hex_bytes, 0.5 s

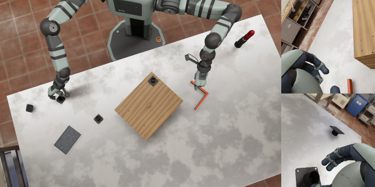R -506 1375 192, 6 96 -27, -97 0 -24, 35, tips 12 16 104, 20 63 105, 5 63 105, -8 34 55. L 284 1175 238, 1 100 0, 6 0 100, 16, tips 14 -19 91, 14 -59 92, 6 -36 62, -8 -34 55. Base. Camera 1418, 0 99 15, 100 0 0

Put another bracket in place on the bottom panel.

7FD8069257E97F881791D800800800800800800800800800800800800800800800800800800CE6800800800800800800800800800800800800800800800
